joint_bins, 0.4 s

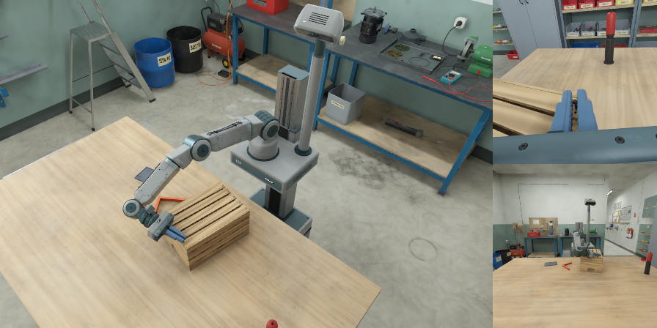R joints 12 77 17 40 53 97 64, 711 128 185, -25 94 -23, 97 25 -2, 6. Torso joints 507. Base. Camera 1187 840 1351, -56 -47 -68, -66 75 2

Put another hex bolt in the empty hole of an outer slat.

128 129 128 130 128 127 126 0 128 128 128 128
